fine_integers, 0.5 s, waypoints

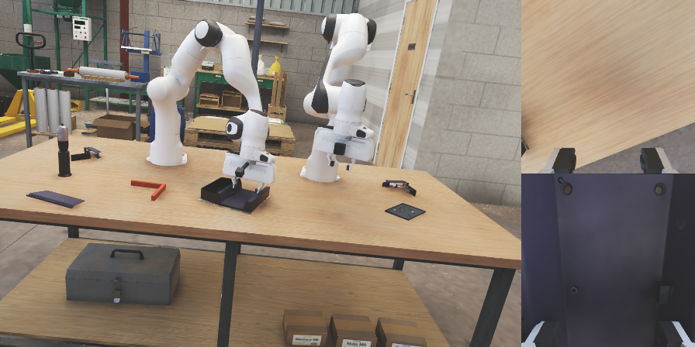R 437 27 47, 16 -6 -99, -34 -94 0, 74. L 500 343 189, 0 0 -100, 50 87 0, 50. Camera 1781 46 527, -95 2 -30, -1 99 10
43654,2716,4687,30531,-5421,2609,7376,50015,34290,18912,8047,30339,-58,5022

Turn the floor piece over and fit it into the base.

43348,2818,4382,30537,-5284,2744,7410,50011,34296,18914,8048,30335,-52,5009
